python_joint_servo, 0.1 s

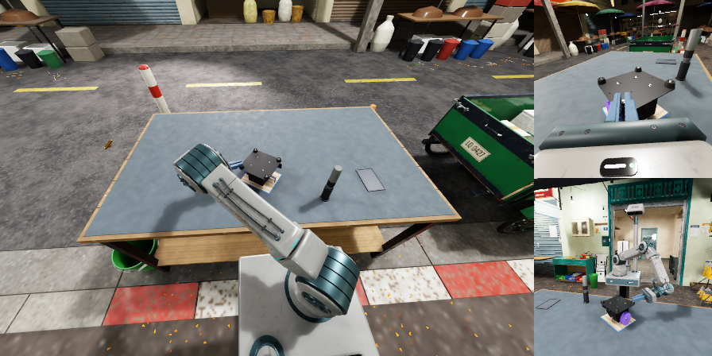R joints -50 64 -10 79 -62 86 -39, 587 215 138, 42 -89 -19, -90 -43 2, 6. Torso joints 512. Base. Camera -1 143 757, 62 -6 -78, -10 -99 0
arm.servo_j([-0.867, 1.119, -0.171, 1.384, -1.082, 1.508, -0.674])
arm.gripper.move(0.006)
torso.move(0.512)
base.move(0.000, 0.000, 0.000)

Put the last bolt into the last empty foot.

arm.servo_j([-0.865, 1.118, -0.172, 1.388, -1.081, 1.505, -0.672])
arm.gripper.move(0.000)
